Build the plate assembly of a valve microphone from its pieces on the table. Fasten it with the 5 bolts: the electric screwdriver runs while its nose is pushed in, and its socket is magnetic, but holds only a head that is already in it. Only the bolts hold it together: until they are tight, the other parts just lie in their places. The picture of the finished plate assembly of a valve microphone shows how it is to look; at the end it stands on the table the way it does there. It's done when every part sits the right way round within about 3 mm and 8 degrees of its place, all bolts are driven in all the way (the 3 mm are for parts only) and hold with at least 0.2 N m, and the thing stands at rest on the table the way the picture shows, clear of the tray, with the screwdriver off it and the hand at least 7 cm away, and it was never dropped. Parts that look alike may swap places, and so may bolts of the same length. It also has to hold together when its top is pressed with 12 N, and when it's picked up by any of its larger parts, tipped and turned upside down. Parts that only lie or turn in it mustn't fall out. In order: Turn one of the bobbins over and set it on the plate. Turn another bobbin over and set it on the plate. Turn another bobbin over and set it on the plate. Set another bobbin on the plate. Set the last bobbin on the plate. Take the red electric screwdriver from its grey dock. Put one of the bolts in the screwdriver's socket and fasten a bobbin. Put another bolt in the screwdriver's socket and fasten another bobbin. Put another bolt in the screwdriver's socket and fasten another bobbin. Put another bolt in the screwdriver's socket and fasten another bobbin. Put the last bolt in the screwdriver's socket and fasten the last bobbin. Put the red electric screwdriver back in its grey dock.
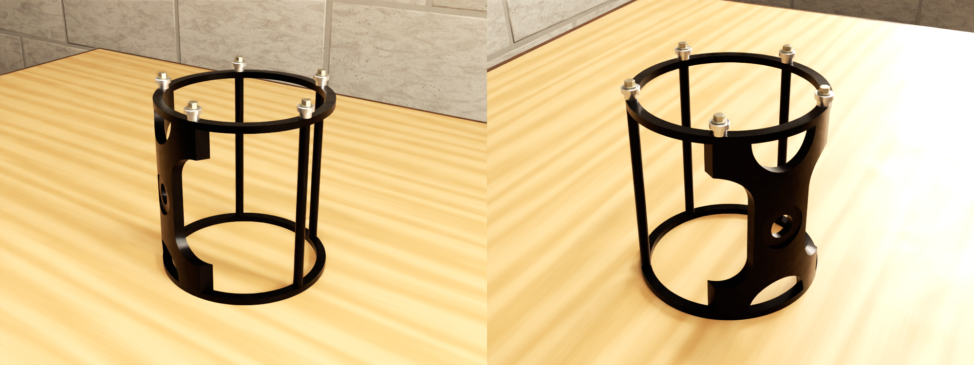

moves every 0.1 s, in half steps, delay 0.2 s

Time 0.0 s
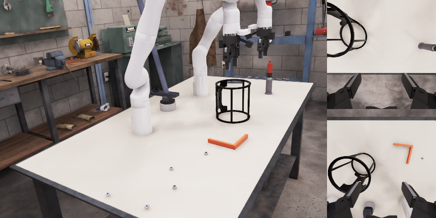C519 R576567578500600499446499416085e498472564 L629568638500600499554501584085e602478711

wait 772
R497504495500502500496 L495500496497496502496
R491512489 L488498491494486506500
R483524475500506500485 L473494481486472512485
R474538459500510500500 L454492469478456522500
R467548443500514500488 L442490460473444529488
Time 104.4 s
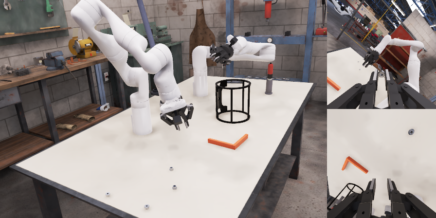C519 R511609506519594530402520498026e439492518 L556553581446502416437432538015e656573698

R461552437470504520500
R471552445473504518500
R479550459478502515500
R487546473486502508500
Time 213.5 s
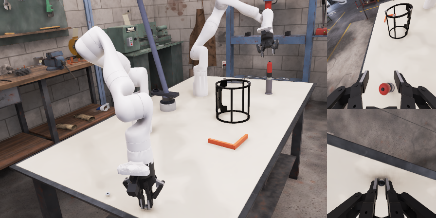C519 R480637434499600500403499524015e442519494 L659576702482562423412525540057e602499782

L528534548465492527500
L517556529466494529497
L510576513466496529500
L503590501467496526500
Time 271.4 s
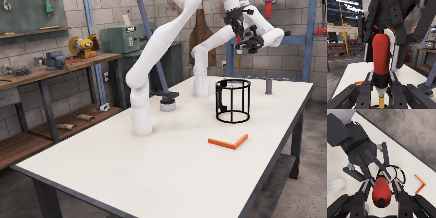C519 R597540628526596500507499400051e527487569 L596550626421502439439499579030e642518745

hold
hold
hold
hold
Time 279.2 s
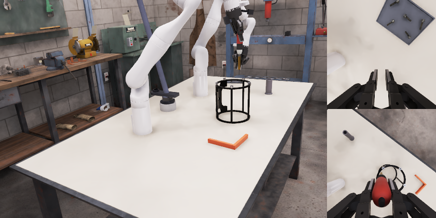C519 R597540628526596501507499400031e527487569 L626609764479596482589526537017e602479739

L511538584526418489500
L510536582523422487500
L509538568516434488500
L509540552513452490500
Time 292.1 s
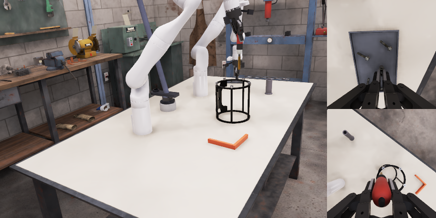C519 R597540628526596501507499400031e527487569 L630636792500600499536501593004e616491751

L493462465500532500500e463464475
L488466443500552500500
L481470428500566500500
L482472420500574500500
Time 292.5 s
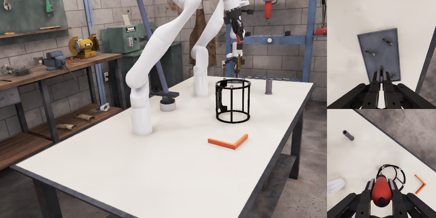C519 R597540628526597500507499400031e527487569 L629628785501600499557501582004e608484746

L480472417500578500500
L479474411500580500500
L478476409500580500500
L480476413500580500500
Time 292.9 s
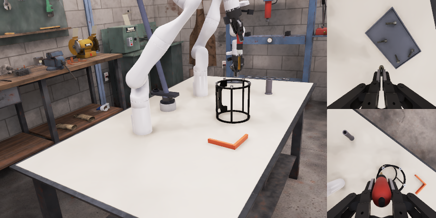C519 R597540628526597500507499400031e527487569 L624622767500600499593500538004e596475738

L478474414498580501500
L476472415498580501500
L476474419494576501500
L480478426488570503500
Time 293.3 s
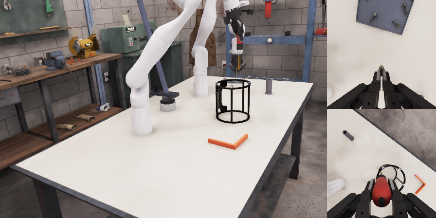C519 R597540628526597500507499400031e527487569 L619617749499600499598500478004e583470731

L483480431484564505500e474494511
L484480433480560505500e482498524
L484480433475558505500e488500535
L483480434472558504500e494504542
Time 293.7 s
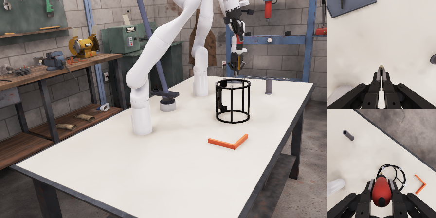C519 R597540628526596501507499400031e527487569 L616612733494599491575498433004e576468731

L484480433469558502500e501508550
L487480434468556500500e509512559
L485480435465554499500e513516571
L485480435464554498500e518520571
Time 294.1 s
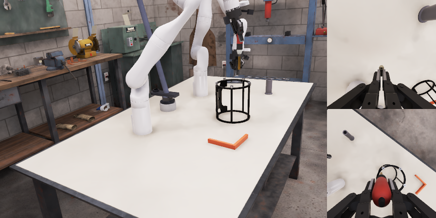C519 R597540628526596501507499400031e527487569 L612608719485596476539483410004e575469740

L484480433463554496500
L484480433461552492500
L485480435460548491500
L484480436459548489500e535534568
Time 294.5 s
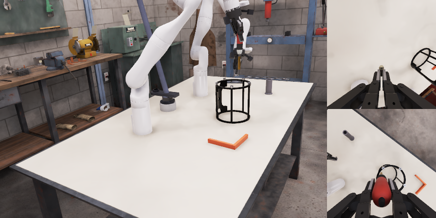C519 R597540628526596501507499400031e527487569 L609604705475588460499459409004e579473752

L483480431457550486500
L483480427452550481500
L483478422449550479500
L480476421444550475500
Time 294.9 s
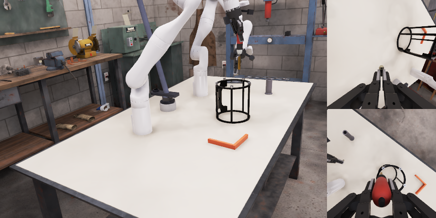C519 R597540628526596501507499400031e527487569 L605599689466577446462436433004e588481766

L480474417441548470500e574598589
L480472413437546467500
L479470411435544464500
L475470413433540460500
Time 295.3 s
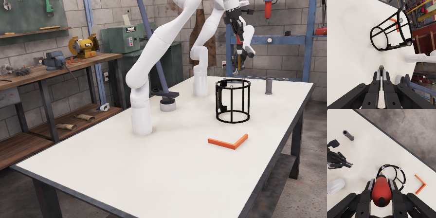C519 R597540628526596501507499400031e527487569 L601594671458559431430430483004e603500783

L475468413431536457500
L478466414428530456500
L480470417432524458500
L483476422439518462500
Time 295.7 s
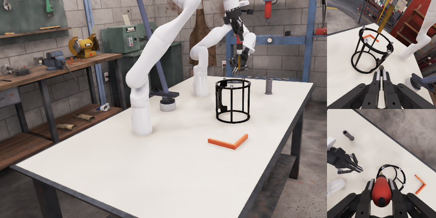C519 R597540628526596501507499400031e527487569 L596587652451535420415461535004e624533790

R497498502 L484490433452512470500
R491498505500502500500 L489506444467508480500
R482496508502504499500 L491518457482504489500
R474498511502506499500 L493524467
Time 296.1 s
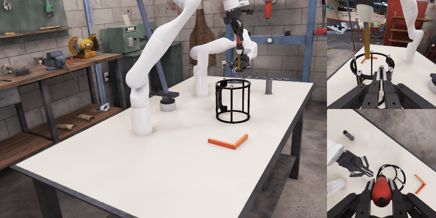C519 R596540629526596500506499400031e527487569 L592584638448517416415498552004e638562783

R474502511 L492522479
R478508510500504500500e494496497 L495516487
R487512505 L498510492
R495512503500502500500
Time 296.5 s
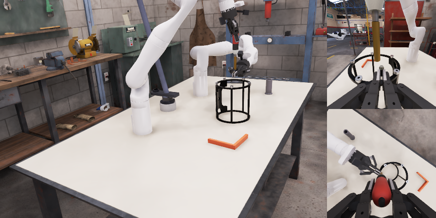C519 R591541631527596500503499400031e524485568 L591588633448515416415500553004e643568777

R498506501
hold
L500498500
hold
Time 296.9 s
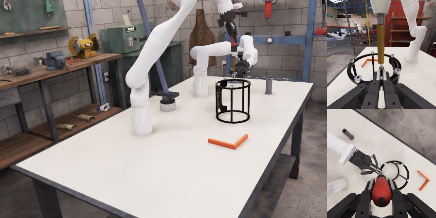C519 R590543631527596500502499400031e523485568 L591589632448515416415500552004e643568777

hold
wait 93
R500500500
R499506498
R498510497
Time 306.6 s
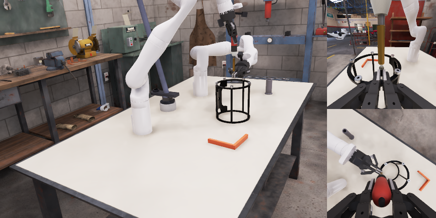C519 R590543631527596500502499400031e524485568 L591589632448515416415500552004e643567777

R498512497
R499512498
R500512500
R500514500
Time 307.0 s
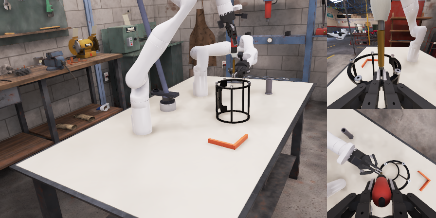C519 R590545631527596500502499400031e523485567 L591589632448515416415500552004e643567777

R500516500
R500516500
hold
R501508497
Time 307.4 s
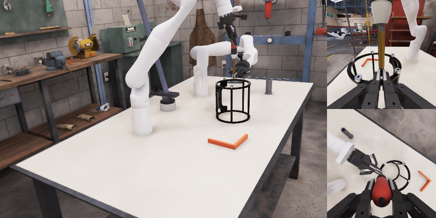C519 R590546631527596500502499400031e523485566 L591589632448516416415500552004e643567776

R502500499
R502496499
hold
R499500498
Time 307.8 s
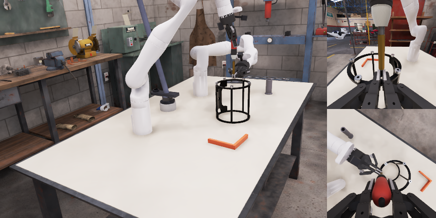C519 R590546631527596500502500400031e523485566 L591589632448516416415500552004e643567777

hold
hold
hold
hold
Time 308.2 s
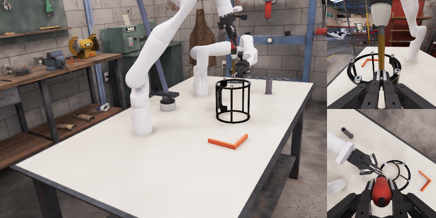C519 R590546631527596500502500400031e523485566 L591589632448516416415500552004e643567777

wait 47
L500500500500500500514
L500500500500500500509
hold
hold
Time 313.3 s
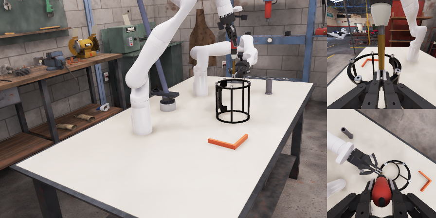C519 R590546631527596500502499400031e523485566 L591589632448516416415500552011e643567776

hold
hold
hold
R501490502
R501482502 L501498502
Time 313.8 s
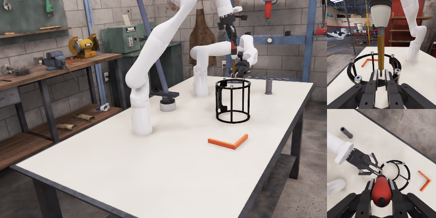C519 R590547631527596500502499400031e523485566 L591589632448516416415500552015e643567777

R498470501 L501494502
R499462498 L501492502
R500460500 L502490503
R504466500 L507488512500500500505
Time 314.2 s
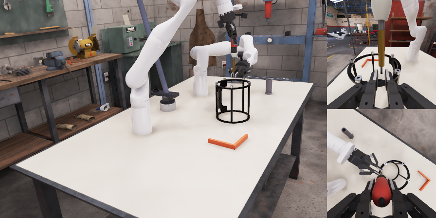C519 R590542631527596500502499400031e523484568 L591588632448516416415500552015e643566777

R510478497 L520488530503500501500
R517490490499504498500 L533490550505498501500
R528504488500506500500 L548498567514498504500
R534510487500506500500 L556506576522498506500
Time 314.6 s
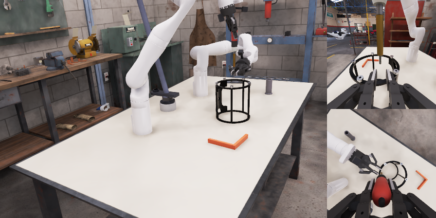C519 R591536630527596500502499400031e523484570 L594586637448517416415499552020e638562784

R538516485500506500500 L562514580530494508500
R535518484499506498500 L563520581536492510500
R527518487e519514496 L563520581538492510503
R516520491500502500500 L561520582540492509503
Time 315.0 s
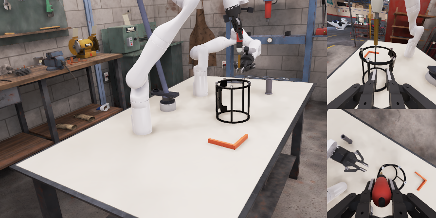C519 R599539627527596498497499400031e527487571 L606587653451529418413486547020e625545795

R506516494 L555520584540490509503
R502510499 L547522586539488508496
R500504500 L533524589538486506500
L523528593538484506500
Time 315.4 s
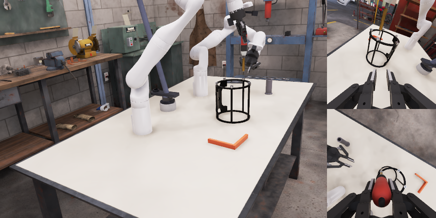C519 R602543626527596498495499400031e529489570 L618591671454548425411468534023e614526795

L517530597536482507500
R500498500 L514530600538482506500
L513528603537480504500
L514528600536480502500
